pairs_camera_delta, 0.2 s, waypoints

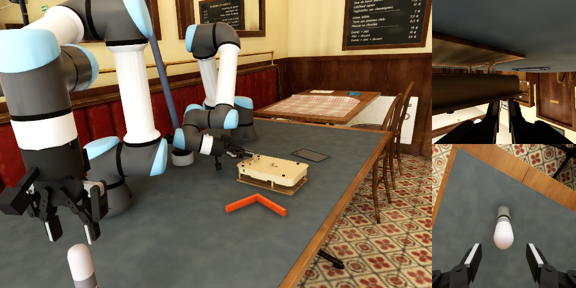R -229 137 469, 6 94 33, -98 -1 20, 61. L 125 39 1177, 97 22 12, -5 -32 95, 11. Camera 1257, -6 -95 -32

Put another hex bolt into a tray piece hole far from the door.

R: position x=+0 y=+0 z=+0 rotation rx=-0.3 ry=+0.0 rz=+0.1 grip=+1 | L: position x=+0 y=-6 z=-2 rotation rx=-0.2 ry=+0.1 rz=+0.3 grip=+11
